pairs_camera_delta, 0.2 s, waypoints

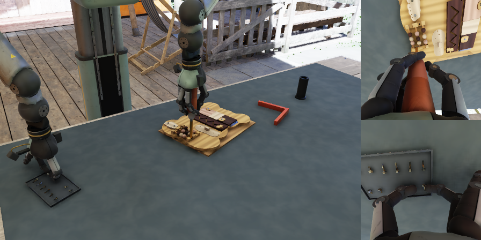R -399 169 992, -1 86 50, -75 -34 57, 15, tips 0 -17 129, 23 103 129, 0 16 130, -23 102 129. L 44 -40 1078, 6 85 52, 85 -31 42, 27, tips 0 15 144, 23 0 146, 0 -29 147, -23 -1 146. Base. Camera 644, 0 -87 -50

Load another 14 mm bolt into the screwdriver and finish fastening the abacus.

R: position x=+4 y=+4 z=-1 rotation rx=+0.0 ry=+0.0 rz=-0.1 grip=+1 thumb thumb_x=+0 thumb_y=+0 thumb_z=+0 index index_x=+0 index_y=-1 index_z=+0 middle middle_x=+0 middle_y=+1 middle_z=+2 ring ring_x=+0 ring_y=+0 ring_z=+0 | L: position x=+1 y=+4 z=+3 rotation rx=+0.0 ry=+0.1 rz=-0.2 grip=-15 thumb thumb_x=+0 thumb_y=-17 thumb_z=-8 index index_x=+0 index_y=+0 index_z=+0 middle middle_x=+0 middle_y=+27 middle_z=-9 ring ring_x=+0 ring_y=+0 ring_z=-1 | base forward=+0 left=+0 turn_left=+0.0
